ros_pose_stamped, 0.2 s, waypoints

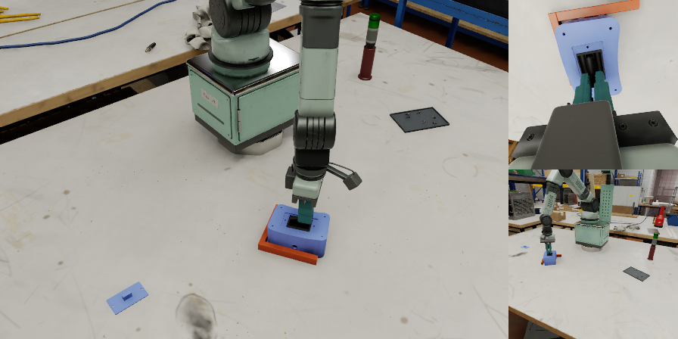R 391 -160 87, 1 0 -100, -57 82 0, 9. Camera 875 -688 816, -59 48 -65, 63 78 0
pose: {position: {x: 0.3913, y: -0.1597, z: 0.0869}, orientation: {x: -0.300, y: 0.954, z: -0.001, w: 0.002}}
gripper: {position: 0.0090}

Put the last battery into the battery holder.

pose: {position: {x: 0.3913, y: -0.1597, z: 0.0854}, orientation: {x: -0.301, y: 0.954, z: -0.001, w: 0.002}}
gripper: {position: 0.0000}
